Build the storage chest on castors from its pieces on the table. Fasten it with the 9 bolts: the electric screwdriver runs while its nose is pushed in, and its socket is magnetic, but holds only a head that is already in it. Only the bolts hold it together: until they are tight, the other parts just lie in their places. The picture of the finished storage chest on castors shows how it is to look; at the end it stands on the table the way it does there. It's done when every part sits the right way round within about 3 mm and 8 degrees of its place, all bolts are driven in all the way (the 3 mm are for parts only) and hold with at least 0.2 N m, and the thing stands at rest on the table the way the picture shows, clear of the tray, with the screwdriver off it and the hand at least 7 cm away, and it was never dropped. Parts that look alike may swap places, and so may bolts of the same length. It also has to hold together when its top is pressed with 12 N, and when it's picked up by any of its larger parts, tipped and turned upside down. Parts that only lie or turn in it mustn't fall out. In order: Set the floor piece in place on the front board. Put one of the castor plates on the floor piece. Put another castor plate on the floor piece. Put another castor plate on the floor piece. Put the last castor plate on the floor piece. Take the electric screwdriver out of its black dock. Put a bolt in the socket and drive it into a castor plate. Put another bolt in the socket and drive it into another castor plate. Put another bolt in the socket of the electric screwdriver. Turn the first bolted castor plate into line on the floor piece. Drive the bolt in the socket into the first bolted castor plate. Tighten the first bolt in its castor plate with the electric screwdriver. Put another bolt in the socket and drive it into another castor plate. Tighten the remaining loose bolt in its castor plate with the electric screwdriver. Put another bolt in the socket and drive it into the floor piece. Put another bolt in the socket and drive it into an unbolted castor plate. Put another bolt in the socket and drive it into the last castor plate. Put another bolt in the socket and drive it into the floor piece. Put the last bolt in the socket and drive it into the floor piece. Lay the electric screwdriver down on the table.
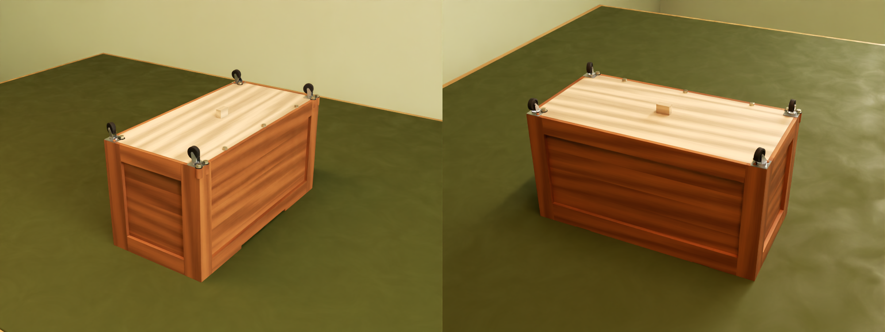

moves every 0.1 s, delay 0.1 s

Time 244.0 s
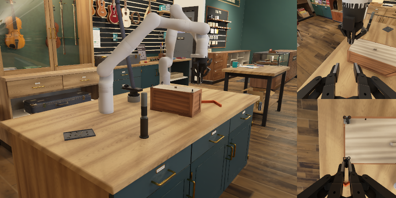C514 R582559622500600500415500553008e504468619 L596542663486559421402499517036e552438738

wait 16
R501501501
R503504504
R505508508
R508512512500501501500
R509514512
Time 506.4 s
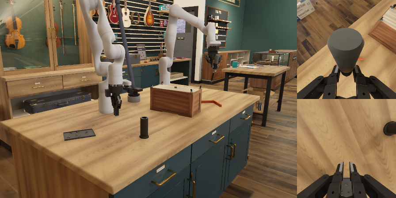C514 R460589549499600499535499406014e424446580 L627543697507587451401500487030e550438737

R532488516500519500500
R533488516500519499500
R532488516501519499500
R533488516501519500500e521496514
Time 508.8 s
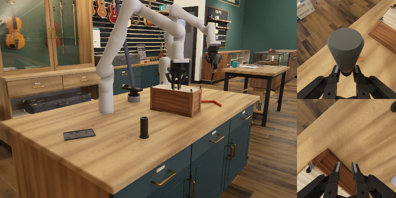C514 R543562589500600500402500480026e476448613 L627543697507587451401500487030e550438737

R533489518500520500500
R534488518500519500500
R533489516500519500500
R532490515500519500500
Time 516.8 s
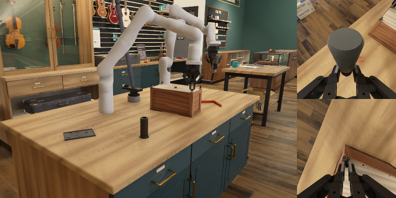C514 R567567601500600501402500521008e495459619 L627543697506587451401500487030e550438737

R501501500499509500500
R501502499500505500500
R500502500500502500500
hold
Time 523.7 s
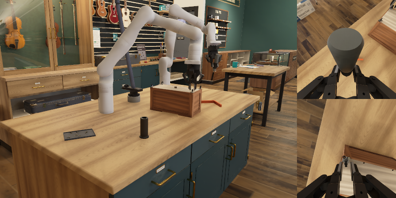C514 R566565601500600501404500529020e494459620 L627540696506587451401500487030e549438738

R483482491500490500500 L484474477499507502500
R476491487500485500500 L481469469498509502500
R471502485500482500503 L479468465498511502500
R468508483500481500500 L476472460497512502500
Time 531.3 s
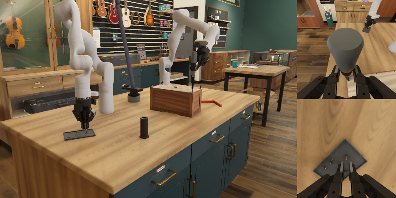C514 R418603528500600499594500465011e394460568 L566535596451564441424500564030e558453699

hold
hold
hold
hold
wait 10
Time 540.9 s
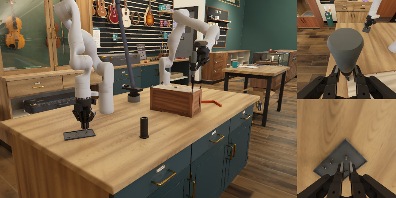C514 R418603528500600499594500465011e394460568 L566535596451564441424500564030e558453699

hold
hold
hold
hold
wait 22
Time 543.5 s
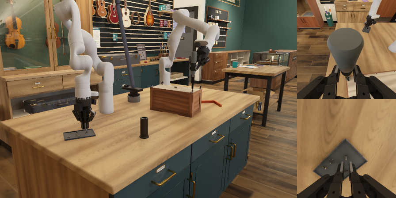C514 R418603528500600499594500465011e394460568 L566535596451564441424500564030e558453699

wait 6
R500502500 L501501500
R499506500 L503505501
R499511500501499500500 L503508501
R500514500 L502508501
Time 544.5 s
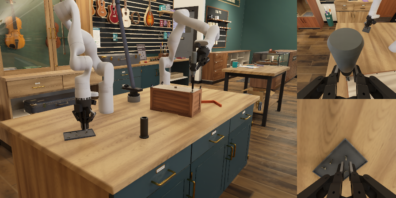C514 R418605528499600499594500465011e393461566 L567536596451565442424500564030e558453698

R501513500 L500506500
R500509501500499500500 L500504500
R500505501 L500502500
hold
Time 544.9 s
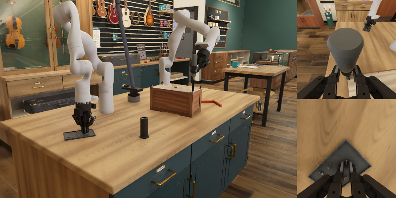C514 R418609528500600500594500466011e394463563 L567539596451564441424500565030e559454698

hold
R500502501500500500496
hold
hold
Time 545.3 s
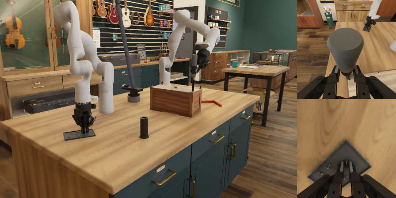C514 R418609528500600499594500466005e394463563 L567539596451564441424500564030e559454698

R500499501
hold
R500502500
hold
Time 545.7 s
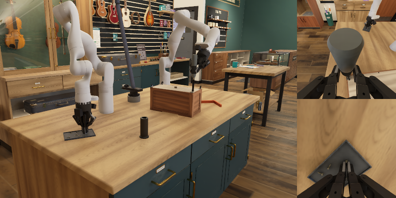C514 R418609529500600499594500466003e394463563 L567539596451564441424500564030e559454698

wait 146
L500500501
L501501501
L501503501
L501503501
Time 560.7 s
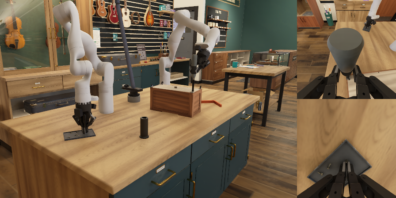C514 R418609529500600500594500466003e394463563 L568539596451564441424501564030e559454698

L500503501
hold
L500502500
hold
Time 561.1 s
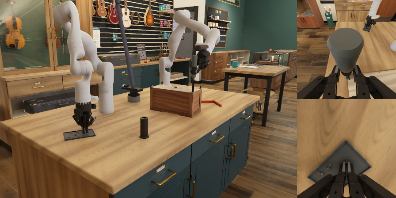C514 R418609529500600500594500466003e394463563 L568540597451564441424500564030e559454698

hold
hold
hold
hold
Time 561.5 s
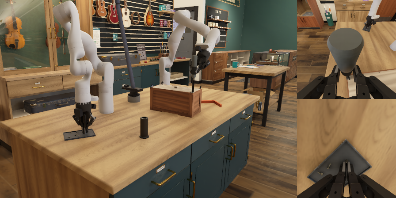C514 R418609529500600500594500466003e394463563 L568540597451564441424500565030e559454698

hold
hold
hold
hold
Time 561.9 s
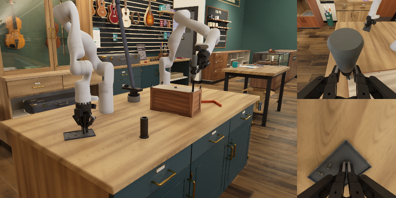C514 R418609529500600500594500466003e394463563 L568540597451564441424500565030e559454698

hold
hold
hold
hold
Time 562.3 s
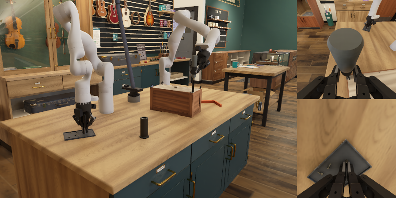C514 R418609529500600500594500466003e394463563 L568540597451564441424500565030e559454698

hold
hold
hold
hold
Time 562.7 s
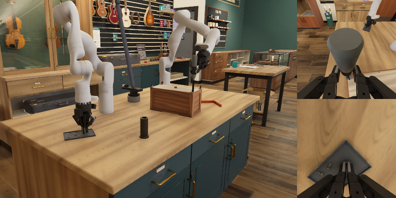C514 R418609529500600500594500466003e394463563 L568540597451564441424500565030e559454698

hold
hold
hold
hold
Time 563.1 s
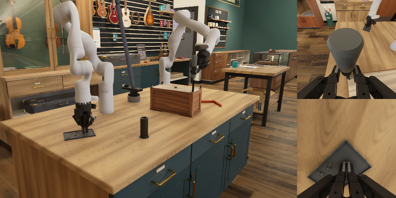C514 R418609529500600500594500466003e394463563 L568540597451564441424500565030e559454698

hold
hold
hold
L500501500
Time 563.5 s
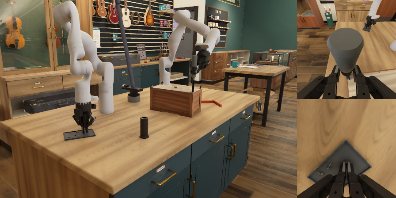C514 R418609529500600500594500466003e394463563 L568540597451564441424500565030e559454698

L499501499
hold
hold
L499501499
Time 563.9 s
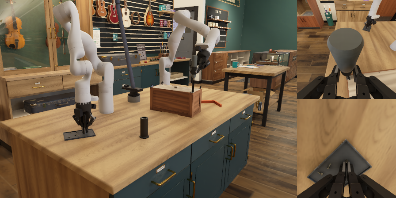C514 R418609529500600500594500466003e394463563 L567540596451565441424500565030e559454697

hold
L499501499
L499501499
hold
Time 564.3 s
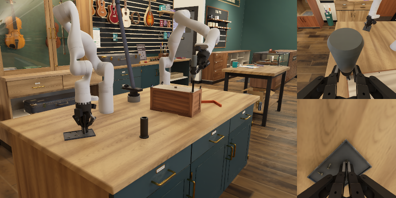C514 R418609529500600500594500466003e394463563 L567540596451565441424500564030e559454697

hold
hold
hold
hold
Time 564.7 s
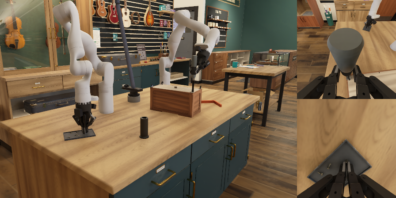C514 R418609529500600500594500466003e394463563 L567540596451565442424500564030e559454697

hold
L500501500500500501500
hold
hold
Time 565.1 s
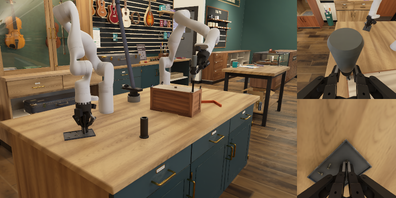C514 R418609529500600500594500466003e394463563 L567540596451564441424500564030e559454697

hold
hold
hold
hold
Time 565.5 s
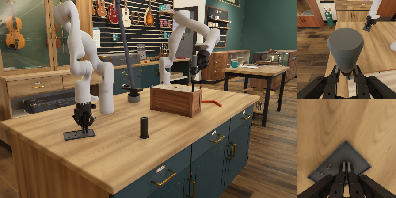C514 R418609529500600500594500466003e394463563 L567540596451564441424500564030e559454697

hold
hold
hold
hold
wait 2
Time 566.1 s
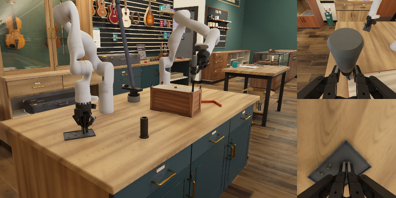C514 R418609529500600500594500466003e394463563 L567540596451564441424500564030e559454697

hold
hold
R500498500
R500492500 L500502500
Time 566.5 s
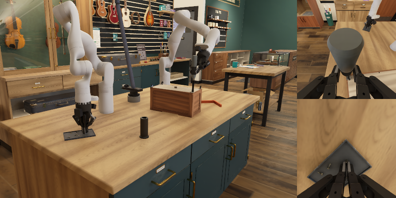C514 R418609529500600500594500466003e394463563 L567540596451564441424500564030e559454697

R504483501501501499500 L501504500
R512474505504501497500
R521471512509502494500 L501504501
R532472518513503491500
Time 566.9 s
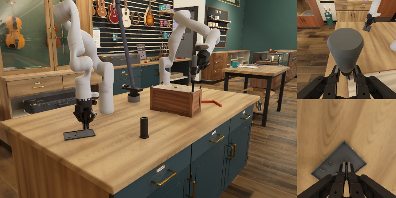C514 R421601530502600503594499465003e392460569 L567540596450564441424500565030e560455697

R539476523516503490500
R542479524517503489500 L500503500
R541481523518503489500 L500504500
R540482522518503489500
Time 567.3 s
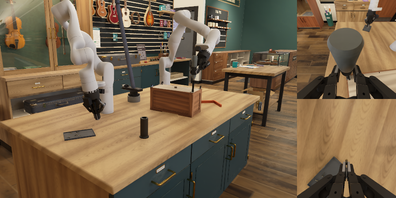C514 R437591539517596524592494460003e389463566 L568541596450564441424500564030e560454697

R540482522518503489500 L500504500
R540482522518503490500 L499504500
R542480521518503490500
R543480522518502490500 L499504501
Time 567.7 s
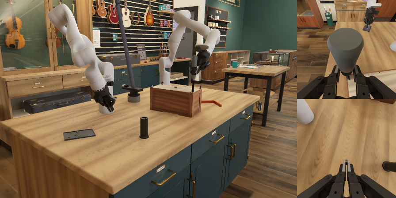C514 R454583548531584545589492455003e388470558 L567541596451564441424500564030e560454697

R544479522518502490500
R543480523518502490500
R542479523519503490500 L500504500
R542478523519502490500
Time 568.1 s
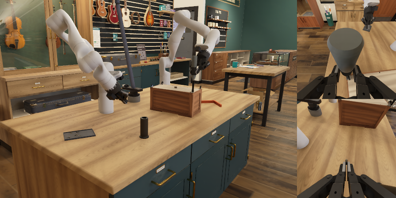C514 R471574558543565562586492450003e389479549 L567541596451564441423500564030e560454697

R541477523518502491500
R540477522518502491500
R539477522519502491500
R539478522519501491500
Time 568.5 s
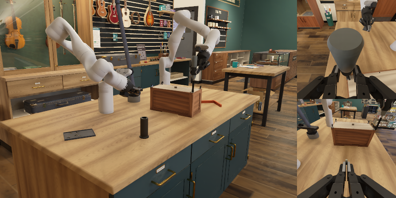C514 R488564567552541575584495445003e392490540 L567541596451564441424500564030e560454697

R538479523517501491500
R536480523516501492500 L500504501
R531484523512501494500
R525489523508501496500 L500503500
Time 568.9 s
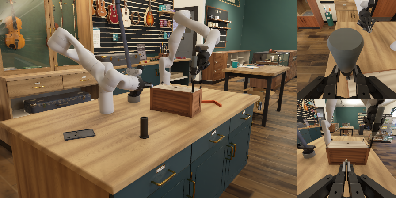C514 R504556576555517582583498444003e397502531 L567541596451564441424500564030e560454697

R519494521 L500501500
R512498514 L500501499
R506500509
L499501500
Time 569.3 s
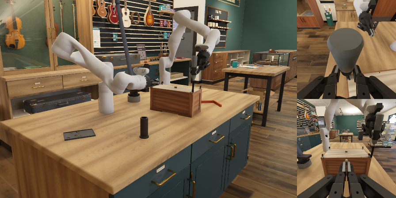C514 R511553584556511582583499444003e400504530 L567541596450564442424500565030e560455697

hold
L500501500
hold
R500500500
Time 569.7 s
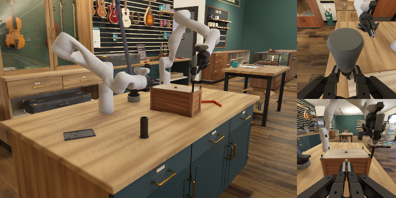C514 R511553584556511582582499443003e400504530 L567541596451564441424500565030e560454697

hold
hold
hold
hold
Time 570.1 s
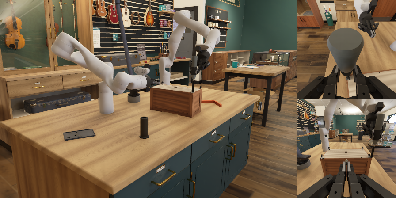C514 R511553584557511582582499443003e400504530 L567541596451564441424500565030e560455697

hold
hold
hold
hold
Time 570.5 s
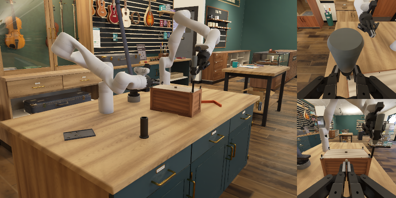C514 R511553584557511582582499443003e400504530 L567541596451564441424500564030e560454697

hold
hold
hold
hold
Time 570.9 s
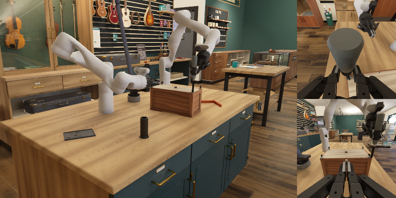C514 R511553584557511582582499443003e400504530 L567541596451564441424500564030e560455697

hold
hold
hold
hold
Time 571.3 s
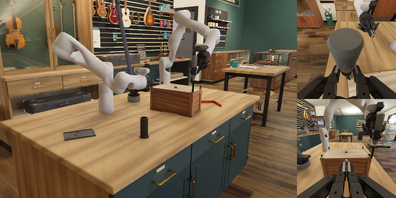C514 R511553584557511582582499443003e400504530 L567541596451564441424500564030e560454697

hold
L500503500
hold
L500504500
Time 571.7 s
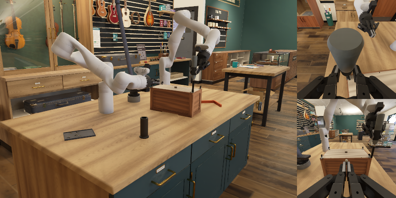C514 R511553584557511582582499443003e400504530 L567541596451564441424500564030e560455697

hold
hold
hold
hold
